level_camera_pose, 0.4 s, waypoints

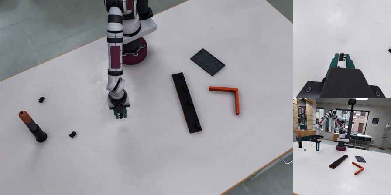R -123 1121 574, -1 100 0, -98 -1 -18, 23. Camera 1184, -1 86 51, 100 1 0
R469780393499600500402499482023

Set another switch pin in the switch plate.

R510780397500600500402500481020
